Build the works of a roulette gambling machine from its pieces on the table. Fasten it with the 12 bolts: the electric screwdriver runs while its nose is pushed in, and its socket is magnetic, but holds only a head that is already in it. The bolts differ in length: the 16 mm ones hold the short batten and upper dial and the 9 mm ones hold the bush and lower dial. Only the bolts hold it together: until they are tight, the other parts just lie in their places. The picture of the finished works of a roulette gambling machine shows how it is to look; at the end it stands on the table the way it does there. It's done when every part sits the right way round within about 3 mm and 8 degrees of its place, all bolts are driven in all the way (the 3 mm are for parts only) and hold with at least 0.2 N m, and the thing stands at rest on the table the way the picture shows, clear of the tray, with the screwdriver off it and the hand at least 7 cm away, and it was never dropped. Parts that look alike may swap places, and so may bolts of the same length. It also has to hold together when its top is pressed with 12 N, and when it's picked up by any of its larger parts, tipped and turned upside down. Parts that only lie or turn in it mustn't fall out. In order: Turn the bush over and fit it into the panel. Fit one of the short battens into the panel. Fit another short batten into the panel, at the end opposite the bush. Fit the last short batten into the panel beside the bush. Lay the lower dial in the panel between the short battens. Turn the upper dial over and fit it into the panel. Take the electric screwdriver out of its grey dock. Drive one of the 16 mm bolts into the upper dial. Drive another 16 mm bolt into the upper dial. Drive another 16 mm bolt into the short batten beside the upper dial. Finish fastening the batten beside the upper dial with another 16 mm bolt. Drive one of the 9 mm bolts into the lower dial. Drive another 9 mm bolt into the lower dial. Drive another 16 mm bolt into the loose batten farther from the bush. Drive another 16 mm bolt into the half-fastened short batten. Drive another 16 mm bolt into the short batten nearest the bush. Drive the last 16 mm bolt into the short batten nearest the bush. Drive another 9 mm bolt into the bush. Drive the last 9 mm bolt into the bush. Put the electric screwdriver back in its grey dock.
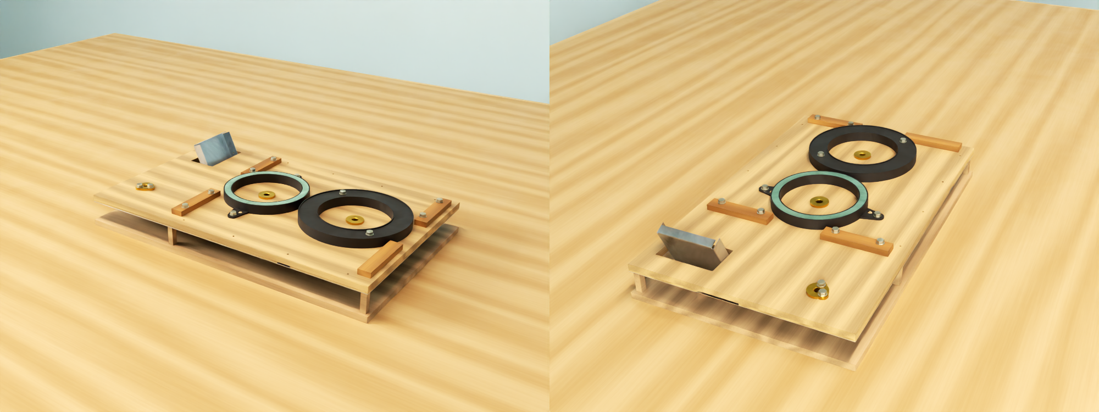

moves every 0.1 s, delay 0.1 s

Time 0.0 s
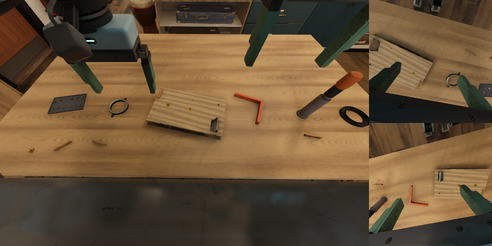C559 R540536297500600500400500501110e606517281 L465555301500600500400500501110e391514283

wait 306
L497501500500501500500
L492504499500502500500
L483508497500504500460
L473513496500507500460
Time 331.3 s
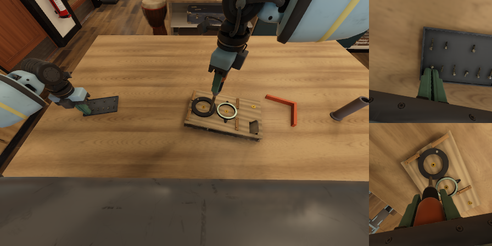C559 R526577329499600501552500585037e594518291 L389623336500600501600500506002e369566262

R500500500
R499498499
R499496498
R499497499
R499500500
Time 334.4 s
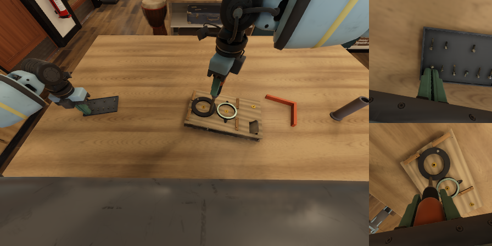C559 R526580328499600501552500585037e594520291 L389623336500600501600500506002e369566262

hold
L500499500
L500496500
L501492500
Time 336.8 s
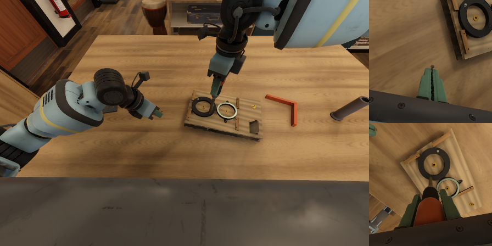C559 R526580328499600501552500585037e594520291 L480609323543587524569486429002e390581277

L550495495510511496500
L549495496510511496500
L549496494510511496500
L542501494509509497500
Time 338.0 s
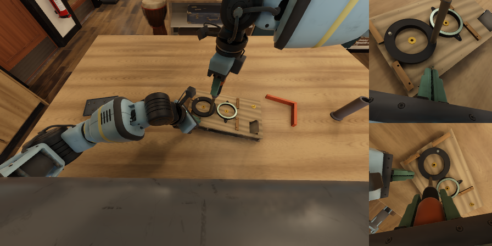C559 R526580328499600501552500585037e594520291 L513614319556577531549500413002e410589282

hold
hold
hold
hold
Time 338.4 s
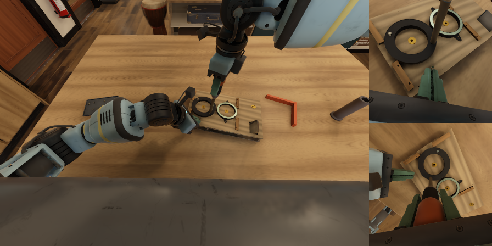C559 R526580328499600501552500585037e594520291 L513614319557576532549500413002e409589282

hold
hold
hold
hold
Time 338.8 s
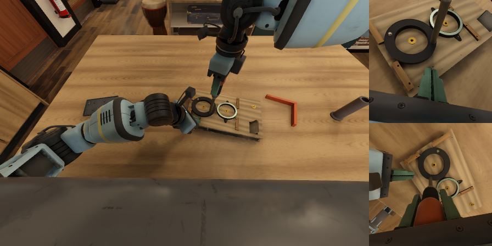C559 R526580328499600501552500585037e594520291 L513614319557576532549500413002e409589282

hold
hold
hold
hold
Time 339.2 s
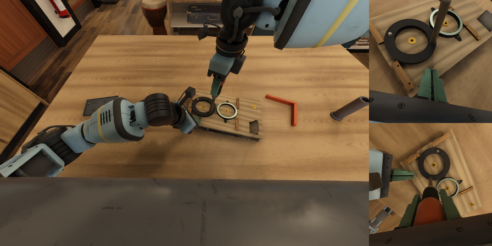C559 R526580328499600501552500585037e594520291 L513614319557576532549500413002e409589282

hold
hold
hold
hold
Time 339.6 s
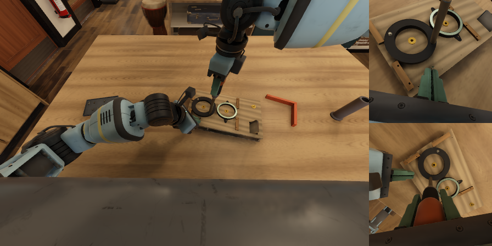C559 R526580328499600501552500585037e594520291 L513614319557576532549500413002e409589282

hold
hold
hold
hold
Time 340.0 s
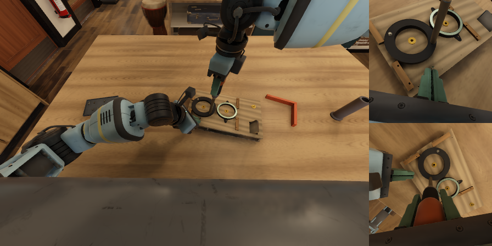C559 R526580328499600501552500585037e594520291 L513614319557576532549500413002e409589282

hold
hold
hold
hold
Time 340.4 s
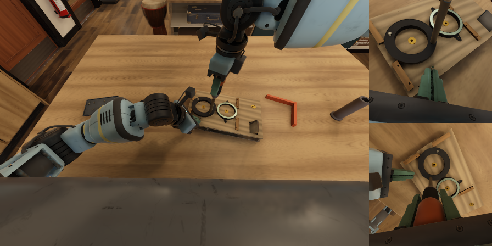C559 R526580328499600501552500585037e594520291 L513614319557576532549500413002e409589282

hold
hold
hold
hold
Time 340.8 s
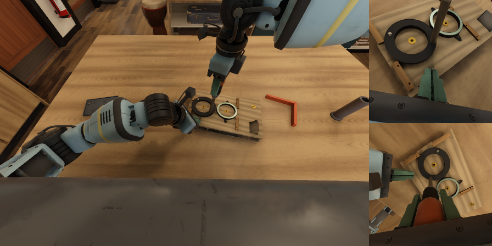C559 R526580328499600501552500585037e594520291 L513614319557576532549500413002e409589282

hold
hold
hold
hold
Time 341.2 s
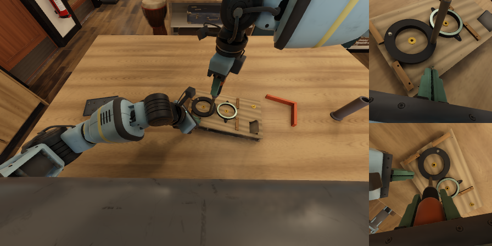C559 R526580328499600501552500585037e594520291 L513614319557576532549500413002e409589282

hold
hold
hold
hold
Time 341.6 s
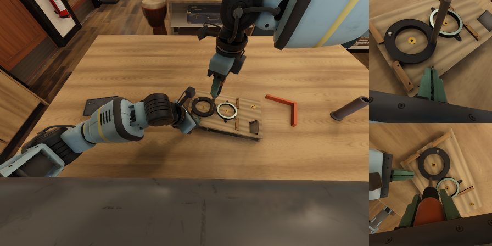C559 R526580328499600501552500585037e594520291 L513614319557576532549500413002e409589282

hold
hold
hold
hold
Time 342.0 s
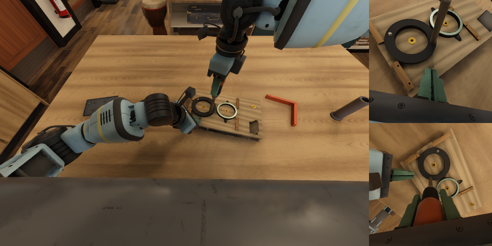C559 R526580328499600501552500585037e594520291 L513614319557576532549500413002e409589282

hold
hold
hold
hold
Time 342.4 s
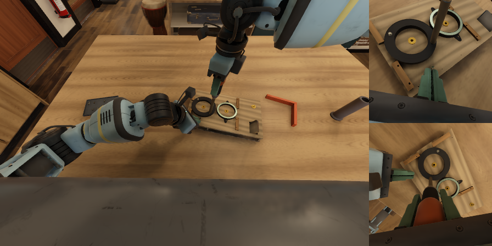C559 R526580328499600501552500585037e594520291 L513614319557576532549500413002e409589282

R500505501
hold
hold
R500505500
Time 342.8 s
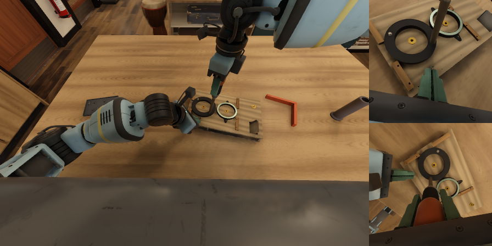C559 R526580328499600500552500585037e594520292 L513614319557576532549500413002e409589282

hold
hold
Re504517503
hold
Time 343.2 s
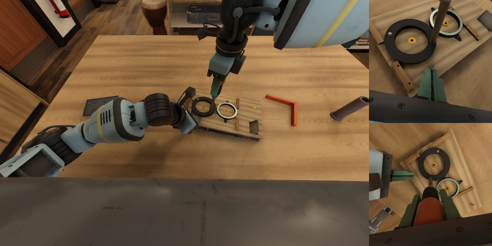C559 R526580328499600501552500585037e595522292 L513614319556576532549500413002e409588282

hold
hold
hold
R500504500
